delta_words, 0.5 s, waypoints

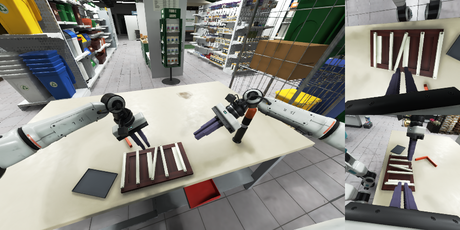R 113 393 355, -74 66 -12, -16 0 99, 8. L -130 457 348, 28 96 5, -86 27 -44, 14. Base. Head -16 38. Camera 539, 0 61 79, 100 0 0

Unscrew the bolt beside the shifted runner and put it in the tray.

R left 72 down 106 near 20 ccw 5 tipright 1 open 1 L right 5 down 17 away 23 tipaway 2 cw 31 tipleft 14 B500500500
